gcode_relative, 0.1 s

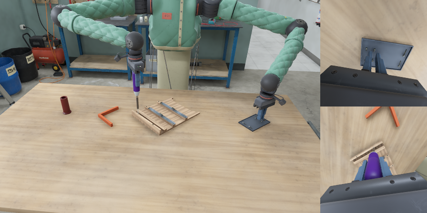R 728 -149 230, 0 -1 -100, -87 -50 0, 33. L 674 518 29, 0 0 -100, 57 -82 0, 11. Base. Camera 1798 81 760, -85 -9 -53, -10 99 0

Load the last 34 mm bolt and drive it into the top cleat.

T1 G91 G1 X-0.4 Y-0.1 Z-2.2 A0.0 B0.0 C0.0 S0.0
